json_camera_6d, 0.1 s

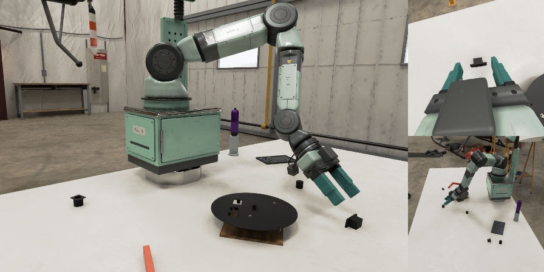R 335 140 703, 48 75 -46, -77 10 -63, 68. Camera 1091, 2 -98 -19
{"arm": {"position": [0.335, 0.140, 0.703], "rotation": [0.422, -0.653, -0.629, -0.772, 0.105, -0.627], "gripper": 0.068}}

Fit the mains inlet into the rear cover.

{"arm": {"position": [0.336, 0.149, 0.702], "rotation": [0.421, -0.653, -0.629, -0.772, 0.106, -0.627], "gripper": 0.062}}
